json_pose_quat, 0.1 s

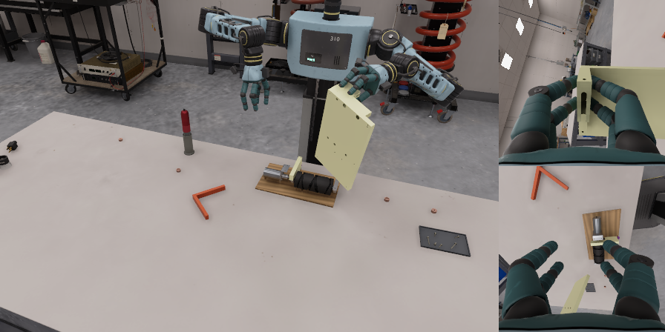R 489 -157 348, 15 13 -98, -98 16 -13, 63, tips 18 -42 132, 19 38 132, -19 38 132, -19 -37 132. L 597 148 488, 76 -64 -14, -27 -11 -96, 4, tips 18 12 129, 19 -8 128, -19 -9 128, -19 12 128. Base. Camera 1594 227 929, -76 -28 -59, -35 94 0
{"right": {"position": [0.489, -0.157, 0.348], "rotation": [0.099, -0.647, 0.756, 0.001], "gripper": 0.063, "thumb": [0.018, -0.042, 0.132], "index": [0.019, 0.038, 0.132], "middle": [-0.019, 0.038, 0.132], "ring": [-0.019, -0.037, 0.132]}, "left": {"position": [0.597, 0.148, 0.488], "rotation": [0.197, -0.407, 0.636, -0.626], "gripper": 0.004, "thumb": [0.018, 0.012, 0.129], "index": [0.019, -0.008, 0.128], "middle": [-0.019, -0.009, 0.128], "ring": [-0.019, 0.012, 0.128]}, "base": [0.000, 0.000, 0.000]}

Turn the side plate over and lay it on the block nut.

{"right": {"position": [0.492, -0.127, 0.358], "rotation": [0.224, -0.559, 0.798, 0.023], "gripper": 0.082, "thumb": [0.018, -0.048, 0.131], "index": [0.019, 0.050, 0.131], "middle": [-0.019, 0.050, 0.131], "ring": [-0.019, -0.049, 0.132]}, "left": {"position": [0.595, 0.104, 0.484], "rotation": [0.157, -0.367, 0.656, -0.640], "gripper": 0.000, "thumb": [0.019, -0.004, 0.121], "index": [0.019, 0.012, 0.117], "middle": [-0.019, 0.014, 0.115], "ring": [-0.019, -0.017, 0.110]}}
